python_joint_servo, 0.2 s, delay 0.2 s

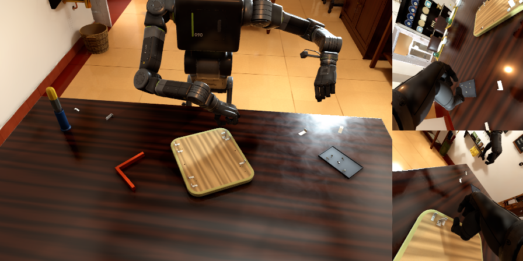R joints 49 7 -55 85 74 -76 -52, 403 114 106, 5 13 -99, -31 94 11, 6, tips 17 32 107, 18 62 108, 7 44 74, -10 40 66, -22 40 59. L joints -48 53 58 126 75 -58 -31, 315 489 195, 26 25 -93, -88 46 -12, 7, tips 17 -31 106, 18 -63 108, 6 -44 74, -10 -40 66, -21 -39 60. Torso joints 305. Base. Camera 1337 80 943, -73 -8 -68, -10 100 -1
right.servo_j([0.864, 0.116, -0.952, 1.476, 1.294, -1.332, -0.912])
right.gripper.move(0.006)
right.move_thumb(0.017, 0.032, 0.107)
right.move_index(0.018, 0.062, 0.108)
right.move_middle(0.007, 0.044, 0.074)
right.move_ring(-0.010, 0.040, 0.066)
right.move_little(-0.022, 0.040, 0.059)
left.servo_j([-0.834, 0.925, 1.019, 2.196, 1.309, -1.007, -0.538])
left.gripper.move(0.007)
left.move_thumb(0.017, -0.031, 0.106)
left.move_index(0.018, -0.063, 0.108)
left.move_middle(0.006, -0.044, 0.074)
left.move_ring(-0.010, -0.040, 0.066)
left.move_little(-0.021, -0.039, 0.060)
torso.move(0.305)
base.move(0.000, 0.000, 0.000)

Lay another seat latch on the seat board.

right.servo_j([0.865, 0.116, -0.952, 1.475, 1.295, -1.333, -0.913])
right.move_thumb(0.017, 0.033, 0.107)
right.move_index(0.018, 0.062, 0.107)
right.move_little(-0.021, 0.040, 0.059)
left.servo_j([-0.830, 0.829, 0.916, 2.144, 1.412, -0.834, -1.014])
left.move_thumb(0.018, -0.032, 0.107)
